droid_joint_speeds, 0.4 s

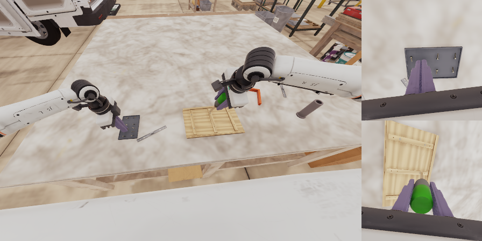R joints 82 55 -86 118 -116 79 -26, 495 -218 160, 38 2 -92, 92 3 39, 38. L joints 68 49 -85 93 -102 75 -39, 481 244 35, 2 -10 -99, 99 11 1, 2. Torso joints 366. Base. Camera 142 -8 563, 56 -6 -82, -11 -99 0

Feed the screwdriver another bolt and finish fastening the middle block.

[0.26, -0.48, 0.17, -0.42, 0.50, 0.41, -0.04, 0.78, -0.39, 0.15, 0.40, 0.05, 0.66, -0.78, -0.40, 1.00, 0.000, 0.000, 0.000, 0.000]
